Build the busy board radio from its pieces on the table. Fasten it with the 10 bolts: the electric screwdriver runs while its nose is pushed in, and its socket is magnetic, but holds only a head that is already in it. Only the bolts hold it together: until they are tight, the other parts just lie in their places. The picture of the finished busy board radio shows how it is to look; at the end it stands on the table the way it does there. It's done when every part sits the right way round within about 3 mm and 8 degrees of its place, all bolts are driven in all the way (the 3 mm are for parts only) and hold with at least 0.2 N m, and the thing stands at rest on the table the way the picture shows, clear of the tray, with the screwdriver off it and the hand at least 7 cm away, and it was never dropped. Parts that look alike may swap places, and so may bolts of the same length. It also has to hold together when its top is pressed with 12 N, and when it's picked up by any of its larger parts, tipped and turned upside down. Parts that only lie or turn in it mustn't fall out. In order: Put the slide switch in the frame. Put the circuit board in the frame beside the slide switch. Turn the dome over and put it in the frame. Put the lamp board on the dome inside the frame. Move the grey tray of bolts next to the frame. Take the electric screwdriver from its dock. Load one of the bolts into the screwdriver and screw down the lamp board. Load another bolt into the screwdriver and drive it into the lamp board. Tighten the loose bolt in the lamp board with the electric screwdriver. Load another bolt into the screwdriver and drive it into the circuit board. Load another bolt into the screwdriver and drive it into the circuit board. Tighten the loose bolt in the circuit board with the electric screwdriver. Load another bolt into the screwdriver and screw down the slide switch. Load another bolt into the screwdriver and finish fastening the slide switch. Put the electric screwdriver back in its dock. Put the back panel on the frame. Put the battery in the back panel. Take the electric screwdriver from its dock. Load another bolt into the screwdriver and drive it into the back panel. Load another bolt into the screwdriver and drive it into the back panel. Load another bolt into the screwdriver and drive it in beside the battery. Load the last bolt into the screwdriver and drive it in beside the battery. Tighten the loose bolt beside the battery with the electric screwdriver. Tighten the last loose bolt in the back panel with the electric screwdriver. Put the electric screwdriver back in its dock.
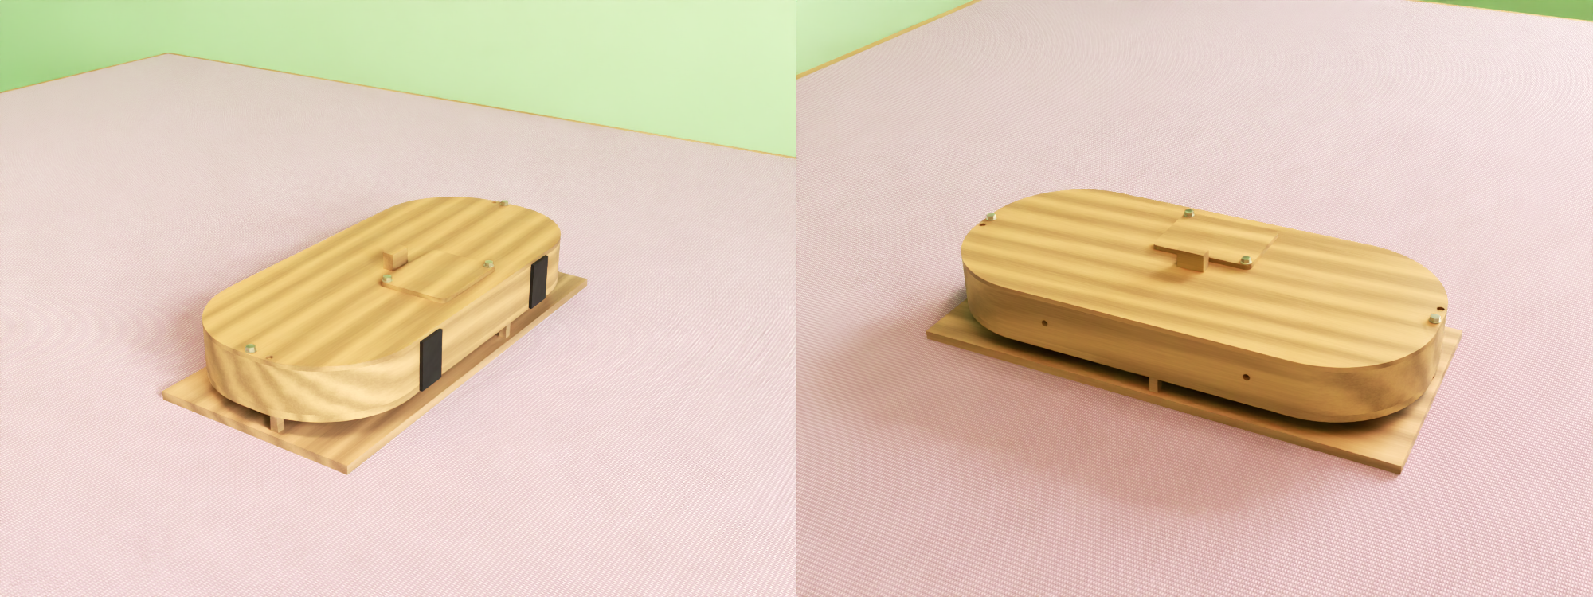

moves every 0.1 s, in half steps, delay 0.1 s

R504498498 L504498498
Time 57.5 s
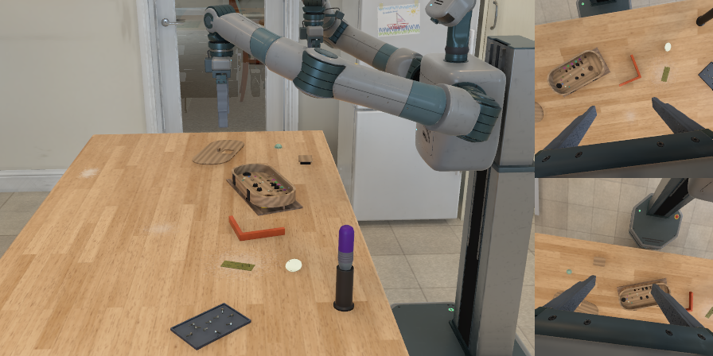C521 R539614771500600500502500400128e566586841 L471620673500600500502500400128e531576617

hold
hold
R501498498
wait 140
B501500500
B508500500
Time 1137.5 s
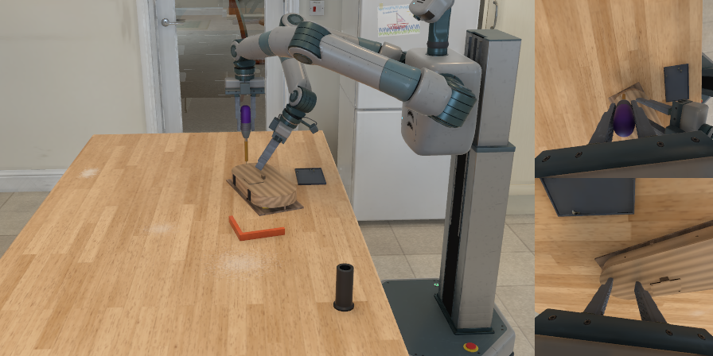C521 R494683754447585508485500401050e526581820 L483656767500600500600500503034e532572698

L501502494
hold
L502502492
L504500493497500501500
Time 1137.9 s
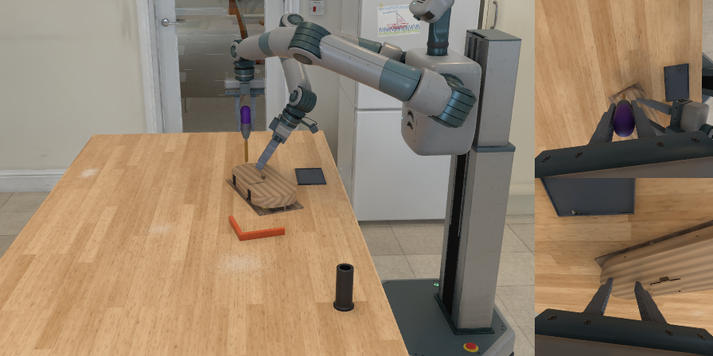C521 R494683754448585508485500401050e526581820 L483657766500600500600500503034e532572698

L507496492
L507494495
L508494498
L507496499497500498500
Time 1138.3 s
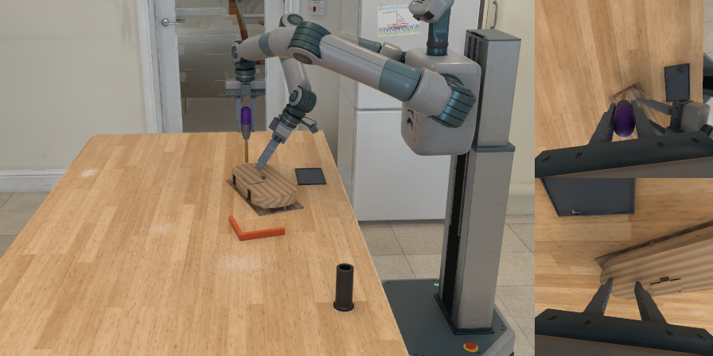C521 R494683754448585508485500401050e526581820 L483657766499600500600501503034e532572697

L503496502
L502496501
L498496499
L497496498
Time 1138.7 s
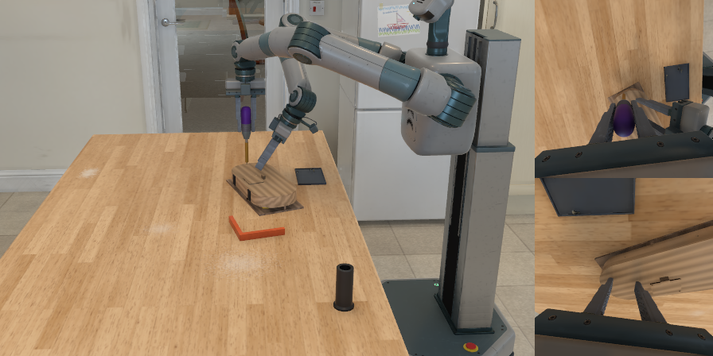C521 R494683754448585508485500401050e526581820 L483657767500600499600500503034e532572699

L499496495
L499496493
L503498490
L506498490
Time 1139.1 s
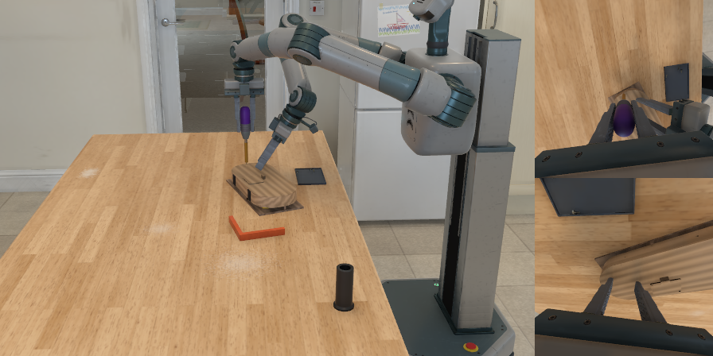C521 R494683754448585508485500401050e526581820 L483657766501600500600499503034e532573699

L508498491
L510498494
L510498499
L508496502
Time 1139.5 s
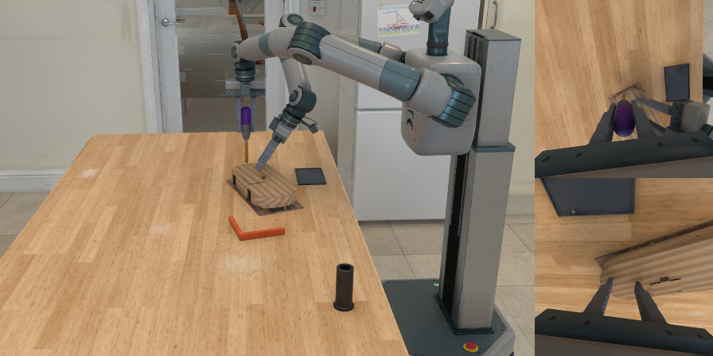C521 R494683754448585508485500401050e526581820 L483657766500600501600500503034e532572697

L504496500
L501496498
L499496497
L500494496
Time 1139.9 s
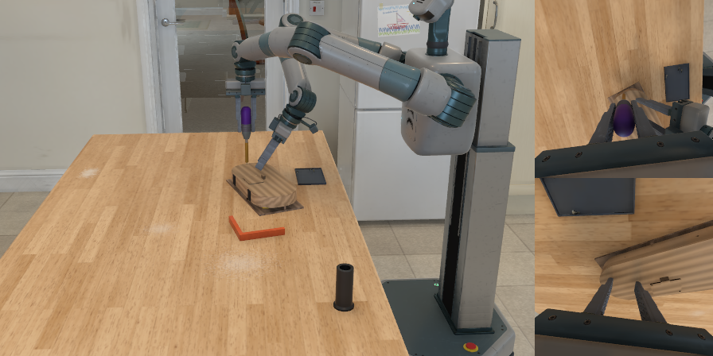C521 R494683754448585508485500401050e526581820 L483657767500600499600500503034e532572698

L502494497
hold
hold
hold
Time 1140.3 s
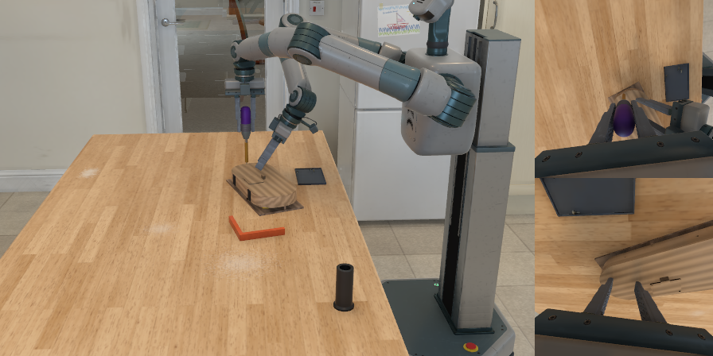C521 R494683754448585508485500401050e526581820 L483657767500600500600500503034e532572698

hold
hold
hold
hold
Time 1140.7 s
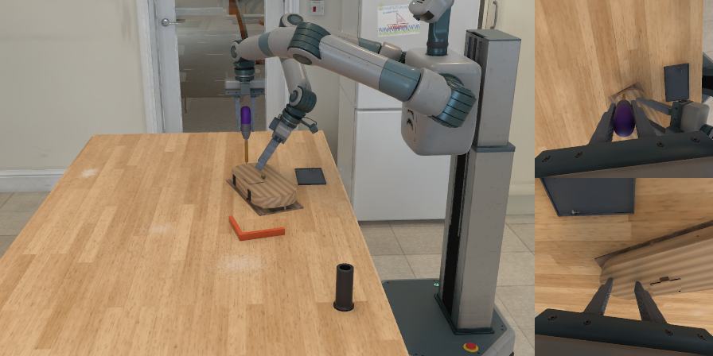C521 R494683754448585508485500401050e526581820 L483657767500600499600500503034e532572699

L504498498
L504500498
L504502498
L502504497
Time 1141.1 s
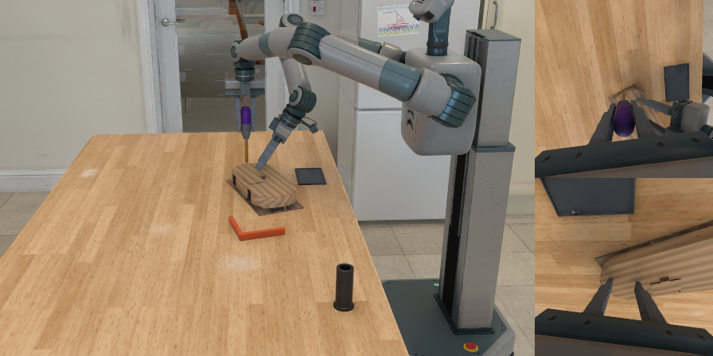C521 R494683754448585508485500401050e526581820 L483657767500600499600500503034e532572699

L501504498
L502504497
L504496498
L504496498
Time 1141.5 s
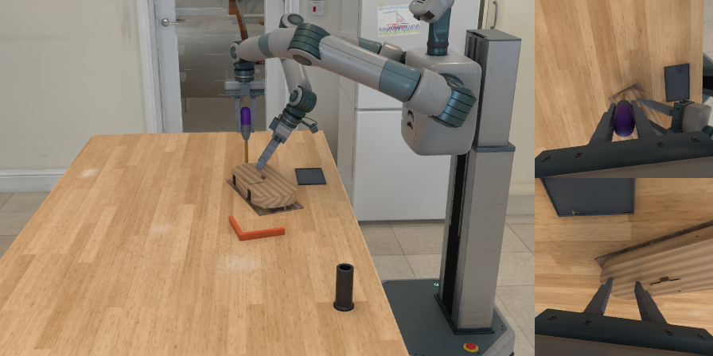C521 R494683754447585508485500401050e526581820 L483658767500600500600500503034e532573699

hold
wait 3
L502496497500500500500
hold
hold
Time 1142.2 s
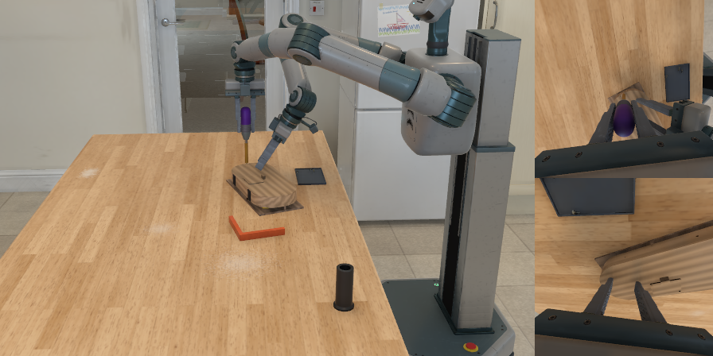C521 R494683754448585508485500401050e526581820 L483658767500600499600500503034e532573699

hold
hold
hold
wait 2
L504494498497500501500
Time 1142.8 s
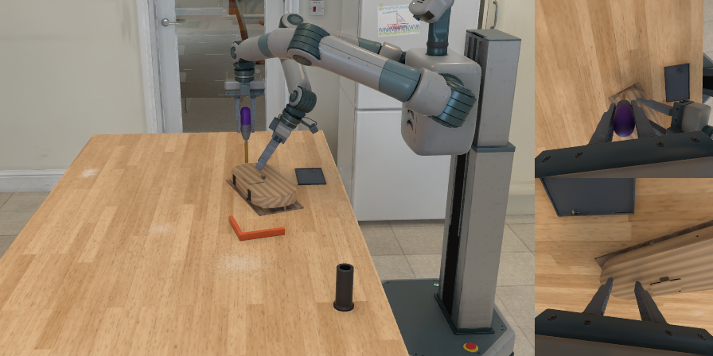C521 R494683754448585508485500401050e526581820 L483658767500600500600500503034e532573698

L504492498
L504490498
L504486498
L503484495
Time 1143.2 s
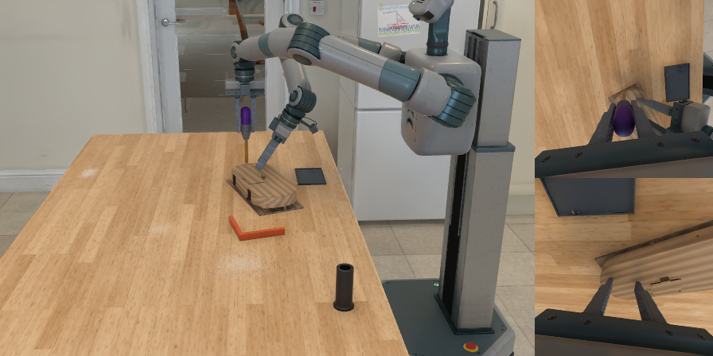C521 R494683754448585508485500401050e526581820 L483657767500600499600500503034e532573699

L505482491
L504484489
L503488486
L503492486
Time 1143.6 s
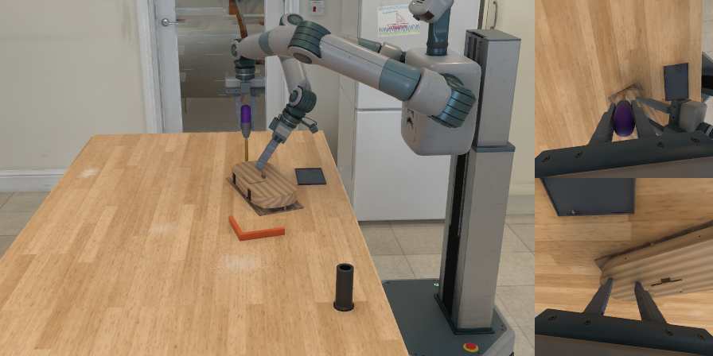C521 R494683754447585508485500401050e526581820 L483656766500600500600500503034e532571698

L503492486
L504494489
hold
hold
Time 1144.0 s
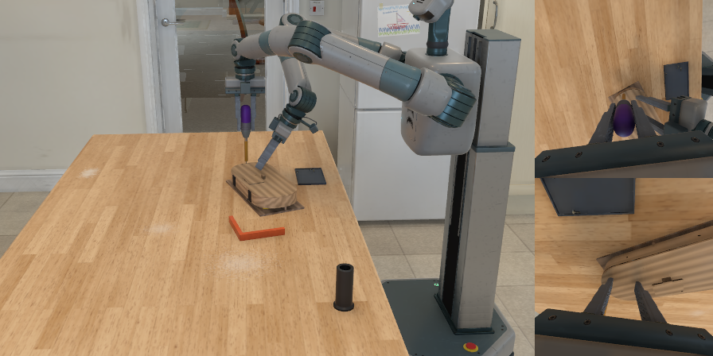C521 R494683754447585508485500401050e526581820 L483655764499600500600501503034e532571696

L503498499498500499500
hold
hold
hold
